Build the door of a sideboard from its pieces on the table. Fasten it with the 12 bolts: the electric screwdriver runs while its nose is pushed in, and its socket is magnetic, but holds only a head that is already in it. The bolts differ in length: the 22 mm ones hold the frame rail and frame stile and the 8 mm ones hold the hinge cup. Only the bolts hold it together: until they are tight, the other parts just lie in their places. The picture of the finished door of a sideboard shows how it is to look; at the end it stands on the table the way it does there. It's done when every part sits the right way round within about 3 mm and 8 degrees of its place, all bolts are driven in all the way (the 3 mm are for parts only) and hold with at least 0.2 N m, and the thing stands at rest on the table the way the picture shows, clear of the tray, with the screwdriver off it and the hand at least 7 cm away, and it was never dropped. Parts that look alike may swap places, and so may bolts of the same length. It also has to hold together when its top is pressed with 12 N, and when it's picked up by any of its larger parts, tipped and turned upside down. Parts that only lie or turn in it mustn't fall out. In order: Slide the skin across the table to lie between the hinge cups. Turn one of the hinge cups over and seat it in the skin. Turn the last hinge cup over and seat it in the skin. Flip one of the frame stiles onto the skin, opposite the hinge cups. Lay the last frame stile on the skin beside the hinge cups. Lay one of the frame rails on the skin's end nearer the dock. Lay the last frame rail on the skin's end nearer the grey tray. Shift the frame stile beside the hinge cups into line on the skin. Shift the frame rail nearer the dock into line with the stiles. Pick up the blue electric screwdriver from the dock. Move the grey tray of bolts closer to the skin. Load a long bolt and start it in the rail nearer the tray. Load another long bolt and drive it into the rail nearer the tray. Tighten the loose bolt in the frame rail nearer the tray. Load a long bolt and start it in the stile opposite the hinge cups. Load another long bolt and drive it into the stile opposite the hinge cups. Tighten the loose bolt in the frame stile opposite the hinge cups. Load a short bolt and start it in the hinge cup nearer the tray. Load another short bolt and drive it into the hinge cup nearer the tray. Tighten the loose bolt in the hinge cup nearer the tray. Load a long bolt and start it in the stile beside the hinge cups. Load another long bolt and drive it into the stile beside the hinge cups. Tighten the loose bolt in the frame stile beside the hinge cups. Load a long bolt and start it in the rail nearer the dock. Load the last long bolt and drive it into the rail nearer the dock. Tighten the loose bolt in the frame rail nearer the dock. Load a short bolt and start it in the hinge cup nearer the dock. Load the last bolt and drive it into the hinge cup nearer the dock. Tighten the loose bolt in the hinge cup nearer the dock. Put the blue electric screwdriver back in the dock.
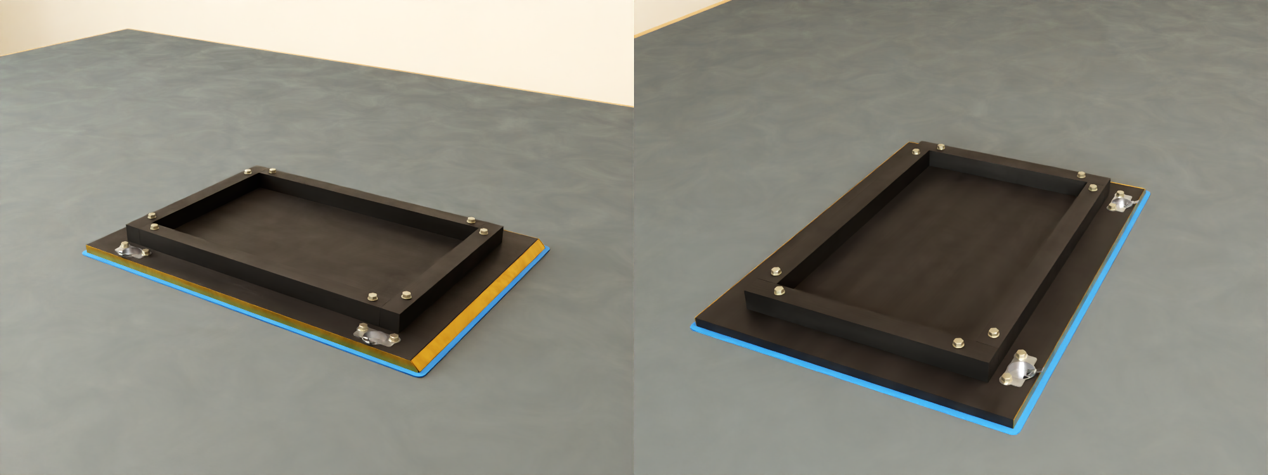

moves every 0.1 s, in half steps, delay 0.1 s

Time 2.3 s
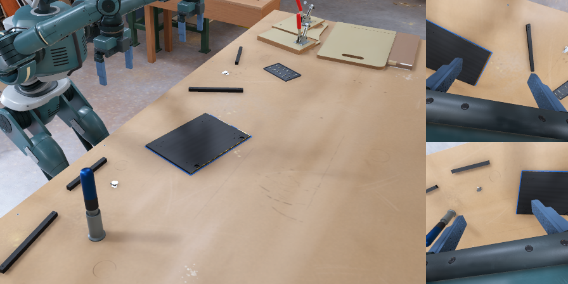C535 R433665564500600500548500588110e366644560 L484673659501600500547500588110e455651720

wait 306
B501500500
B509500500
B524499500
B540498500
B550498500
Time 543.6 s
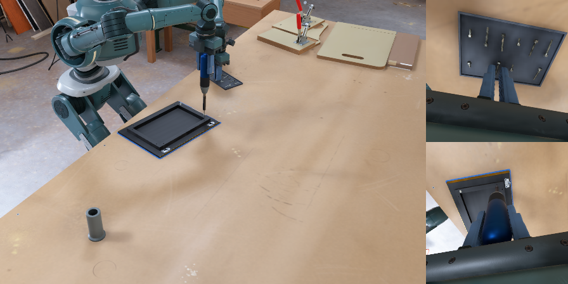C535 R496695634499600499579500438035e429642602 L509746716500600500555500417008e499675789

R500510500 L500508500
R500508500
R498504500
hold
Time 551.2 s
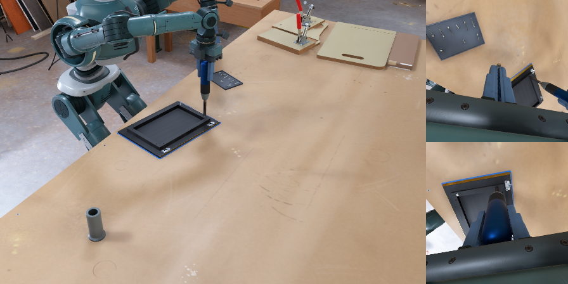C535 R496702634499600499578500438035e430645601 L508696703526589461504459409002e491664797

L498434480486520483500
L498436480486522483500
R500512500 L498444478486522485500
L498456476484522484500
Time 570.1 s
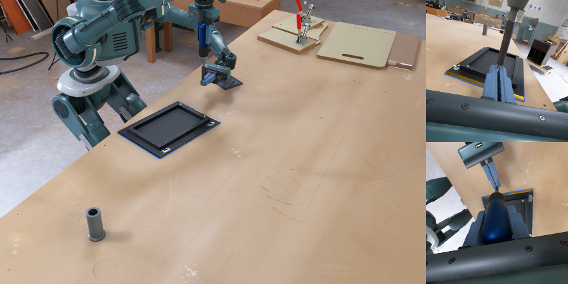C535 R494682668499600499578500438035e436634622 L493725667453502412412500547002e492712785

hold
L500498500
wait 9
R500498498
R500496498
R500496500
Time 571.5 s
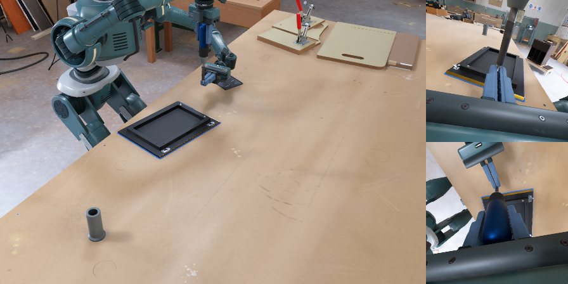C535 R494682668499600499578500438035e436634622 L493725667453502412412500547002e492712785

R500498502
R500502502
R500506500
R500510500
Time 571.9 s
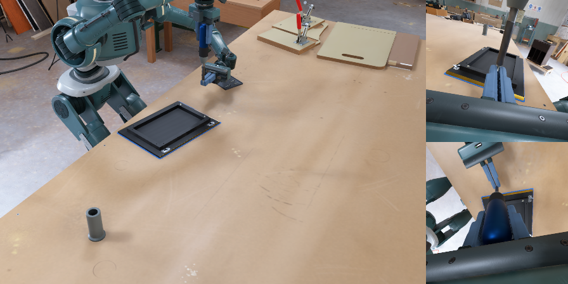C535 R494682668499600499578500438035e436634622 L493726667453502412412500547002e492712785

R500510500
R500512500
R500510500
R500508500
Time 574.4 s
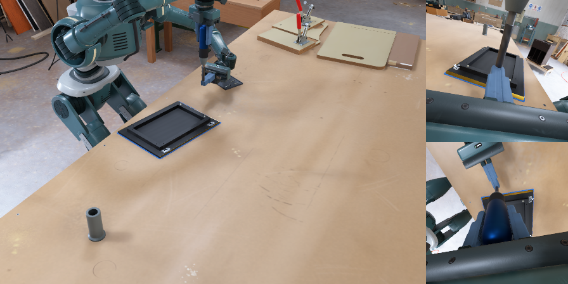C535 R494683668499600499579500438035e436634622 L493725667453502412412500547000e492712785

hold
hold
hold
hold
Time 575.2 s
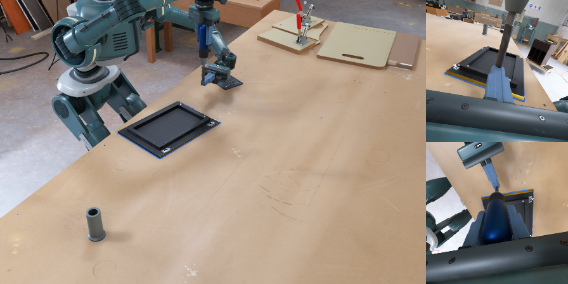C535 R494683668499600499579500438035e436634622 L493725667453503412412500547000e492712785

hold
hold
hold
hold
hold
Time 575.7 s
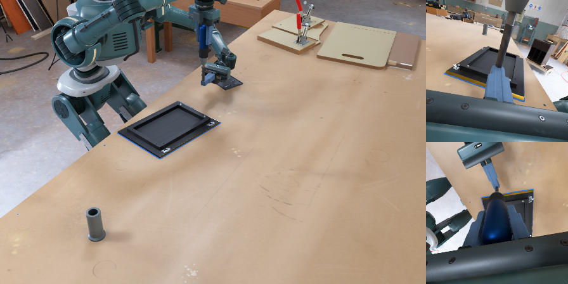C535 R494683668499600499579500438035e436634621 L493725667453502412412500547000e492712785

hold
hold
hold
hold
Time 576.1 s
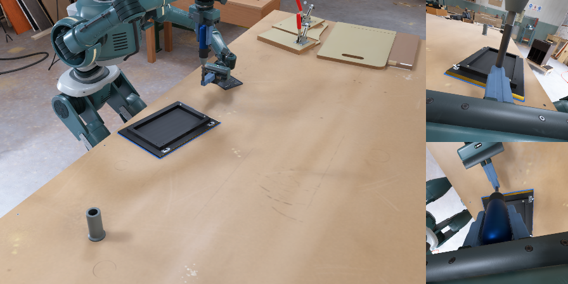C535 R494683668499600499579500438035e436634622 L493725667453502412412500547000e492712785

hold
hold
hold
hold
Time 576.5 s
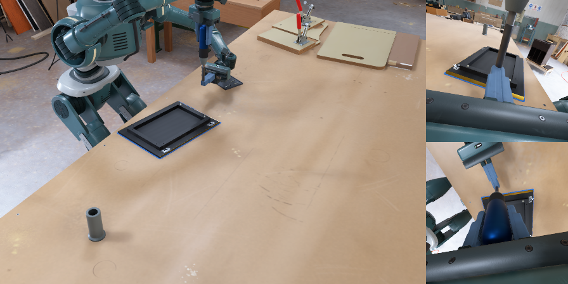C535 R494683668499600499579500438035e436634621 L493725667453503412412500547000e492712785

hold
hold
hold
hold
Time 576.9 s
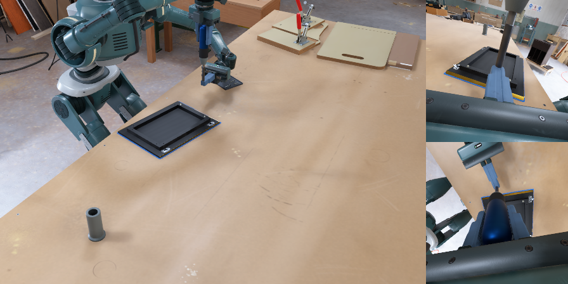C535 R494683668499600499579500438035e436634621 L493725667453502412412500547000e492712785

L500500500500500500514
L500500500500500500509
hold
hold
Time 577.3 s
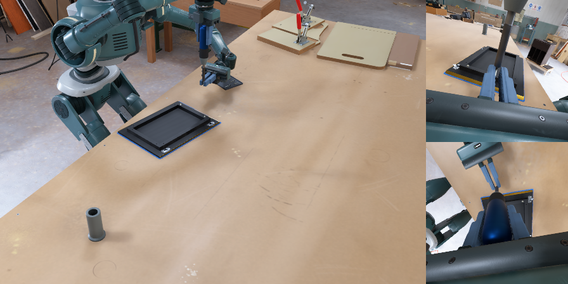C535 R494683668500600499579500438035e436634622 L493726667453503412412500547008e492712785

hold
L502498502
L505498506
R498496500 L509496513
L514494521500498502500
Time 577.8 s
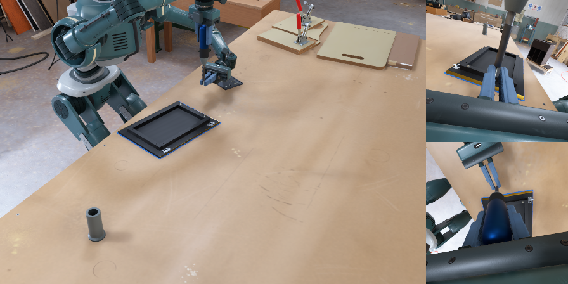C535 R494683668500600500579500438035e436634621 L494725669453503412412500547008e492712785

R494492497 L519486528505490508500
R489488495 L519476532511484513500
R472488485 L523462530516476518500
R455494476 L525450526521468524500
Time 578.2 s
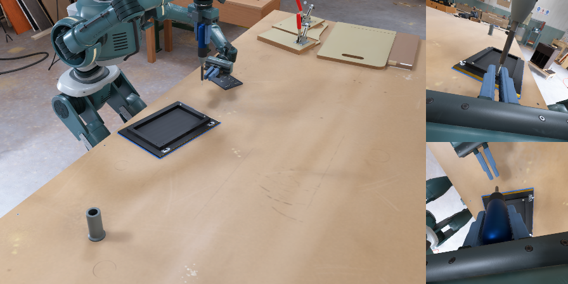C535 R491681667499600499579500438035e434633619 L499720675463506407407489536008e490705794

R438504466e454484444 L523444524525462530500
R425512459 L522442522527460529500
R428520461 L520448518525464528500
R441524470 L518456516521468524500
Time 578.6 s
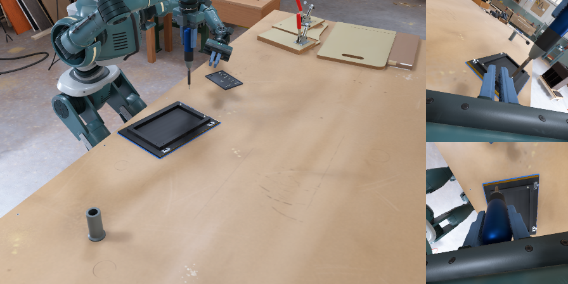C535 R477684659500600499579500438035e424631606 L504708679488519403406466505008e486690803

R451524475 L518462516518472522500
R460522480 L516466516518474522500
R470522485 L514472515518474522500
R477522488 L514478517518472520500
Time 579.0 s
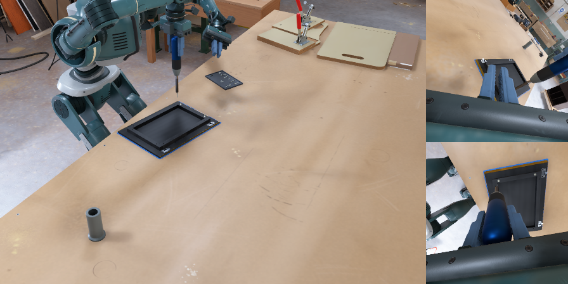C535 R468690654499600499579500438035e418633599 L507700683503531405414452481008e484680807

R483518492 L516486518521470524500
R489512495e491500495 L518492522523466528500
R496506498 L523500526525460530500
L523508528525458530500
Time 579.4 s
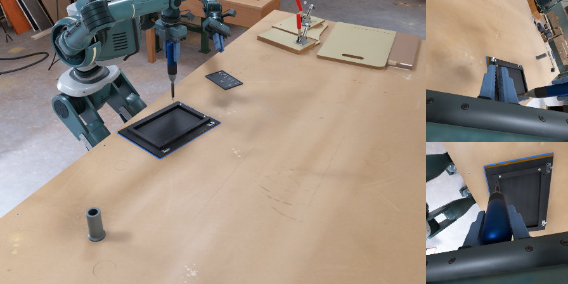C535 R465693653499600499579500438035e416633597 L511699687519548415432443453008e483677807

R500498500 L521512528527458531500e515482486
L519512528527458531500
L517516530527458531500
L515524531527458531500
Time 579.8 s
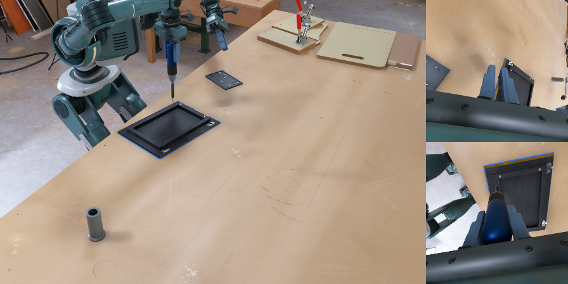C535 R465693653499600499579500438035e416633597 L515701693529569434465444425008e487674804

L515534531527458531500
L513546531527458531500
L513560531527460531500
L511572531529460531500e527492465
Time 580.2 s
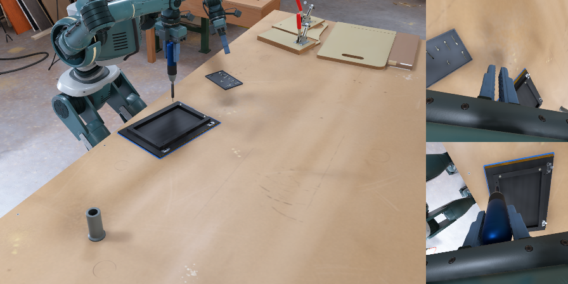C535 R465693653499600499579500438035e416633597 L519711700527587459503456410008e493672797

L509578531530458533500
L509576533527458531500
L509576531527460529500
L507576529525464528500
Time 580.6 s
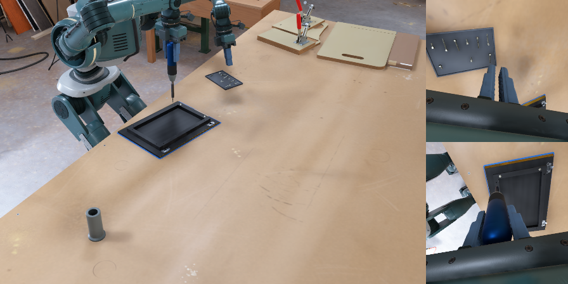C535 R465693653499600499579500438035e416634597 L521728707514598485539481410008e498672789

L506568523521468524500
L504558520516476518500
L501542512511484511500
L501528506507492505500
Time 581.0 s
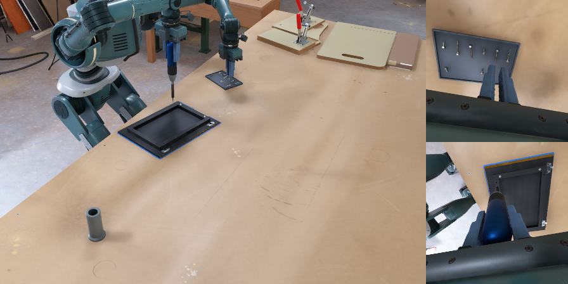C535 R465693653499600499579500438035e416634597 L522741711501600499557498418008e501676784

L500514502
hold
hold
hold
hold
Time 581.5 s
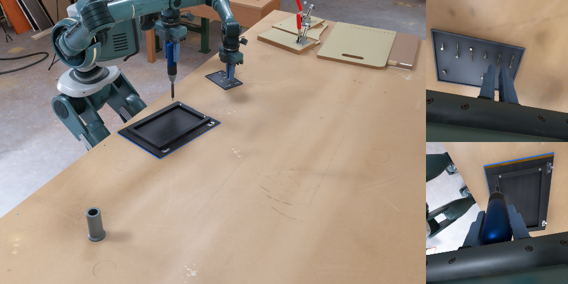C535 R465693653499600499579500438035e416634597 L522742711501600500558500418008e502676783

hold
hold
hold
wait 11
R502498502 L502504502
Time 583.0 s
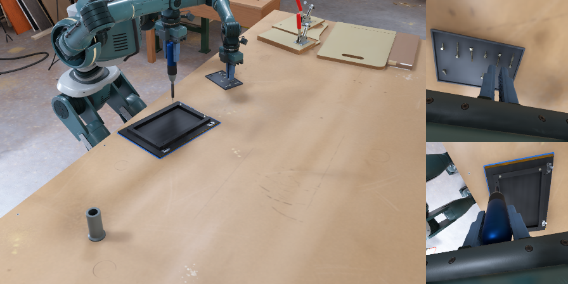C535 R465693653499600499579500438035e416634597 L522742711501600500558500418008e502676783

R502500504 L506508503
R505504506 L509514507
R507506507 L509516509
R507508505 L507516507500498500500
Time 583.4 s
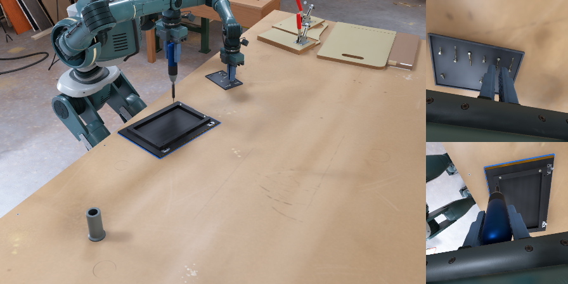C535 R466694654499600499579500438035e418634598 L524745713501600500558500418008e502677784

R502508504 L504514502
R500510502 L500512500
R500508500 L500510500
R500506500
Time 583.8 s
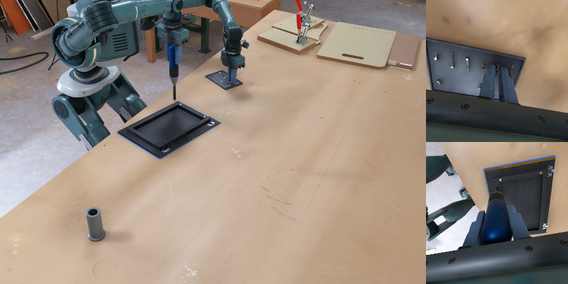C535 R467697655499600499579500438035e419635598 L524748713501600500558500419008e502678784

R500504500 L500502500
R500502500
hold
L500502500500500500492
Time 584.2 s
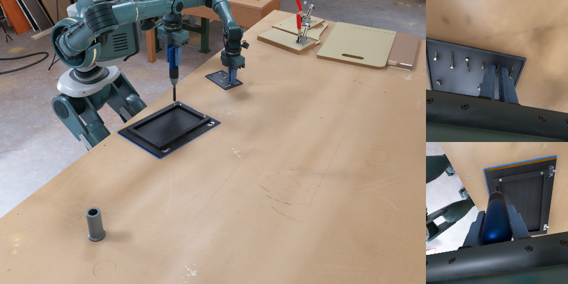C535 R467698655499600499579500438035e419635598 L524748713500600500558500419008e502678784

hold
hold
hold
hold
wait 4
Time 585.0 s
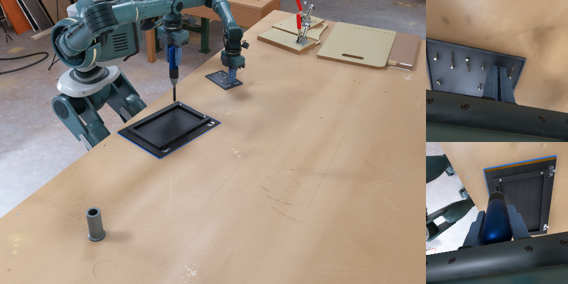C535 R467698655499600499579500438035e419635598 L524748713500600500558500419002e502678784

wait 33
R500500500 L500500500
R500502500 L500496500
R500506500 L500486500e500488502
R498510500 L500474500
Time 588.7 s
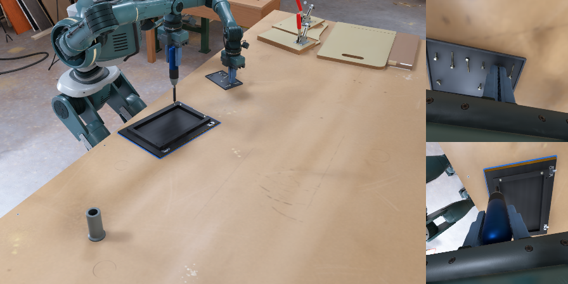C535 R467698655499600499579500438035e419635598 L524747713500600500558500419002e502677784

R498512500 L500468498498504498500
R500512500 L497464492493510495500
R500508500 L497456486489516489500
R498510500 L494452481486520483500
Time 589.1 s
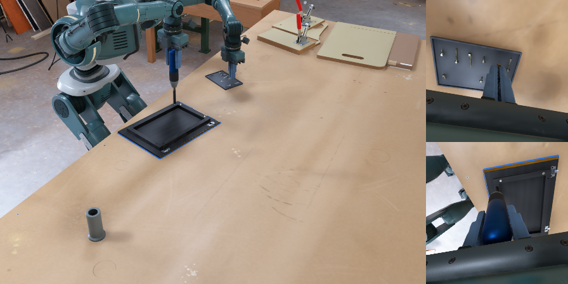C535 R467701655499600499579500438035e420635598 L524740712503600497554495416002e500675786

R500512500 L494450477484524482500
L491450475482526480500
R500508500 L492450477482526480500
L493448475482526480500
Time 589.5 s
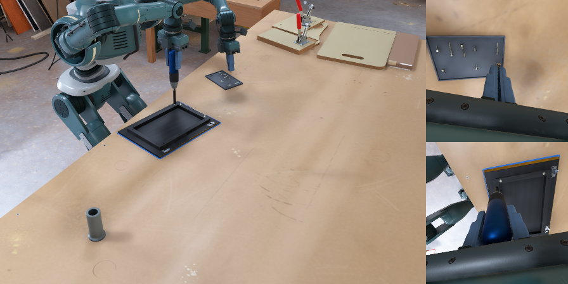C535 R467702655499600499579500438035e420636598 L522729707516597483536478409002e497673791

L493446475482528480500
L492448477482528480500
R500508500 L489448475482526480500
L489448475482526482500
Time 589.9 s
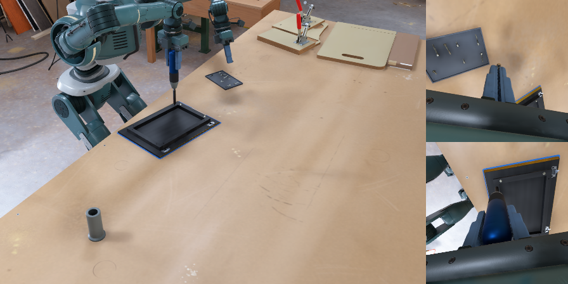C535 R467702655499600499579500438035e420636598 L520717702525591466513462408002e494672795

L489450475484526482500
L489452475482526480500
L489460475482526480500
L487470475482528480500
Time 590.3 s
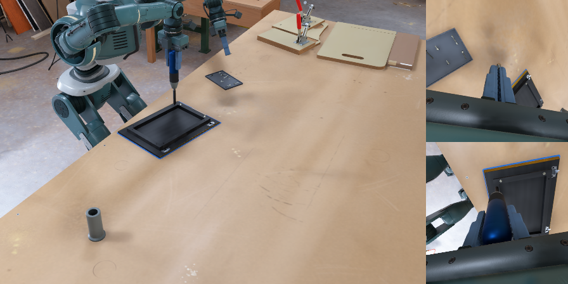C535 R467702655499600499579500438035e421636598 L518706696530581449489450414002e491672799

R500508500 L487480475482528480500
L488488477482526480500
L488492477482526480500
L488492477482526480500
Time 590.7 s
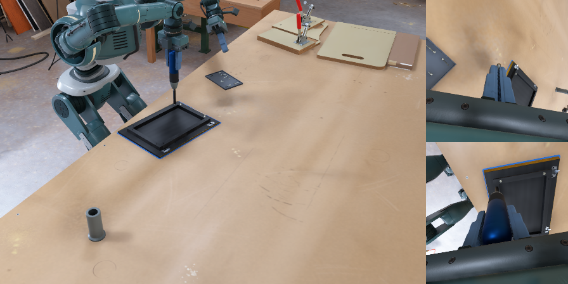C535 R467702655499600499579500438035e421636598 L515702691529569433464443426002e488674803

L488492477482526480500
L488492477482528482500
L486492477482528482500
R500508500 L486490477482526480500
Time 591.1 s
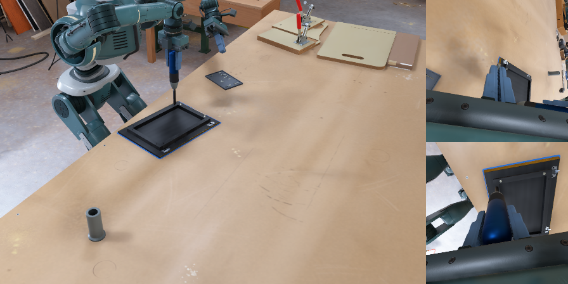C535 R467702655499600499579500438035e421636598 L512700686523555420442442443002e486676805

L484490478482526480500
R500504500 L484492478482526480500
R500502500 L484496478482526480500
R500500500 L484502480482528480500
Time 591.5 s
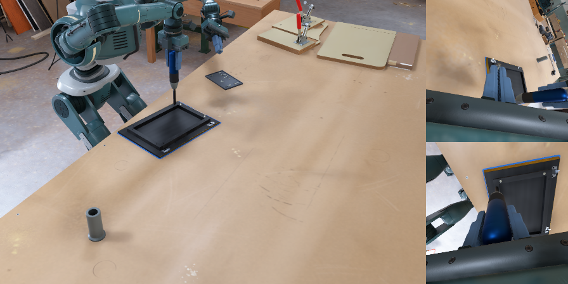C535 R467702655499600499579500438035e421636598 L508699682514540410424446464002e486678805

R500500500 L484512480484528480500
L484522480484526480500
L484530480484524480500
L484534482484524480500
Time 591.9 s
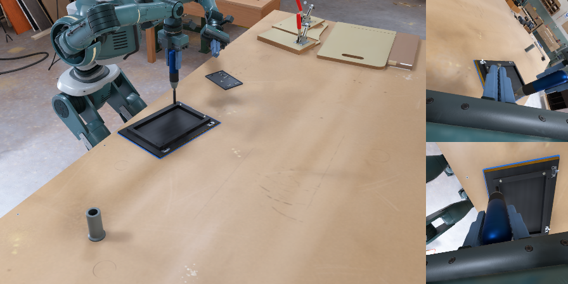C535 R467702655499600499579500438035e420636598 L504702677500528404412455487002e488683803

L482536482482526480500
L482536482482528480500
L482538484482526480500
L482538484482526480500
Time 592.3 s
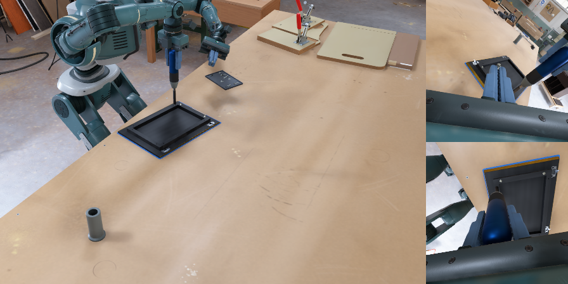C535 R467702655499600499579500438035e420636598 L501710673484516403406468510002e489697798

L482538482482526478500
L482540482482528478500
L480540484482526480500
L480538484484526482500
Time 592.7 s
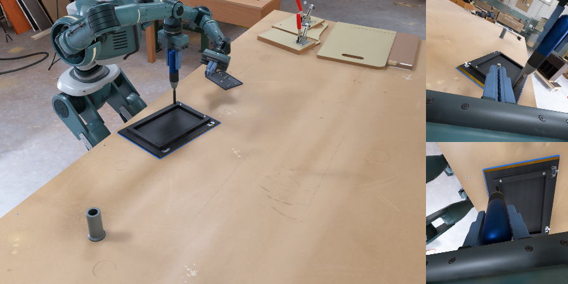C535 R467702655499600499579500438035e420636598 L497718670467507406406485532002e489710791

L482534486486522483500
L489524489489516487500
L493516495493510491500
L496508498
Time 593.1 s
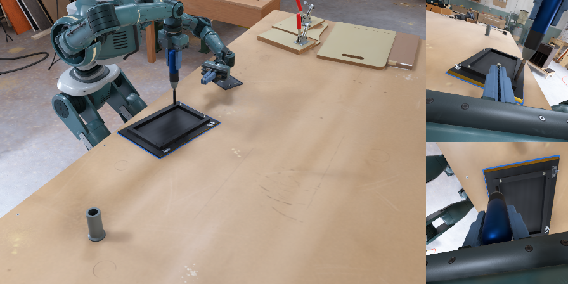C535 R467702655499600499579500438035e420636598 L494725667454502411411499546002e489717784

L498504500500502498500
L500500500
hold
hold
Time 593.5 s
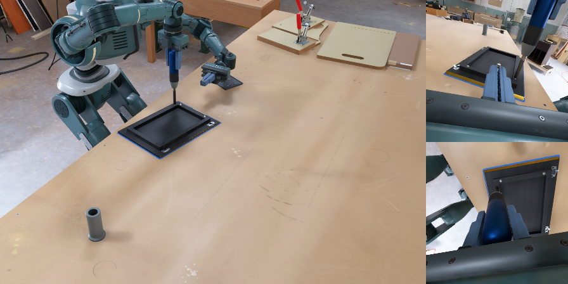C535 R467702655499600499579500438035e420636598 L493725667453502412412501547002e489717784

L500500500500500500508
hold
hold
hold
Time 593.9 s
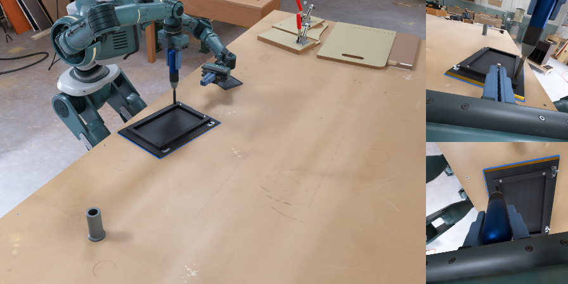C535 R467702655499600499579500438035e420636598 L493725667453502412412501547002e489717784

hold
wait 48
R500502500
R500500500
R500494500
